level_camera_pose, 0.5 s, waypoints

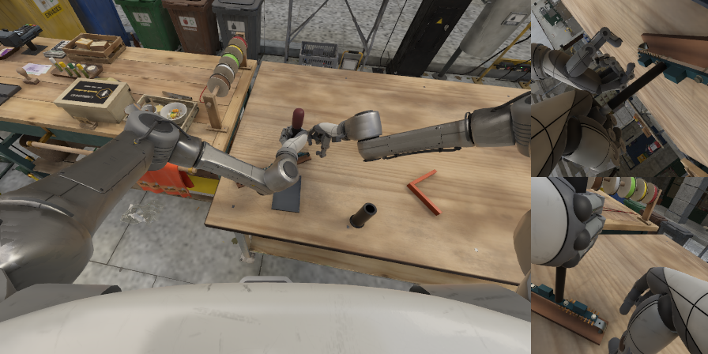R 185 645 525, -23 97 -11, -43 0 90, 21, tips 15 25 122, 17 77 123, 7 47 80, -11 44 71. L 64 547 545, -39 8 92, -92 -10 -38, 0, tips 23 -67 113, 22 -45 68, 6 -43 69, -11 -41 63. Base. Head 0 58. Camera 683, 0 85 53, 100 0 0
R546661381477597489457500590021t500500500i500500500m500500500r500500500 L516637386461508592408490462000t500500500i500500500m500500500r500500500 B500500500 E500500

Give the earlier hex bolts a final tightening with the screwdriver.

Rm500500499 L516637386461507592408490461000t501495497i500497496m500496496r499493497
